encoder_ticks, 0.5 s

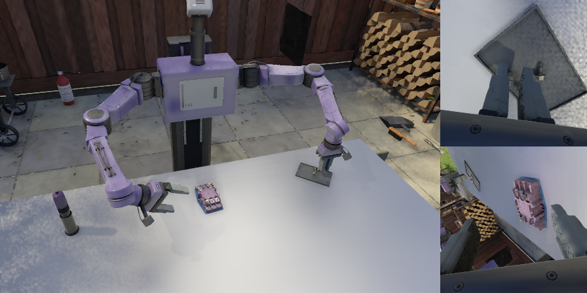R joints 88 45 85 60 1 -100 -145, 590 -203 140, -16 82 -54, -3 -55 -83, 86. L joints 108 77 61 94 65 93 -12, 482 462 43, 0 0 -100, 0 -100 0, 16. Torso joints 649. Base. Camera 1320 -309 958, -74 25 -62, 29 96 4
3044,2564,3013,2732,2054,910,396,86,3275,2927,2742,3122,2789,3110,1912,16,649,0,0,2048

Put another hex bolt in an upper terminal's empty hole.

3044,2564,3013,2732,2054,910,396,86,3246,2918,2733,3112,2805,3062,1924,16,649,0,0,2048
